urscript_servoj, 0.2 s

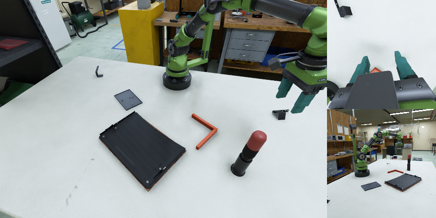R joints -3 38 5 59 -28 95 -88, 533 70 215, 5 7 -100, 92 -40 2, 63. Camera 678 -441 542, -65 33 -69, 47 88 -2
servoj([-0.0576, 0.6662, 0.0925, 1.0299, -0.4974, 1.6561, -1.5300])
rq_move(85)

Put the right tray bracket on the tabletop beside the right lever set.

servoj([-0.0801, 0.6981, 0.1551, 1.0395, -0.5208, 1.6462, -1.7219])
rq_move(77)
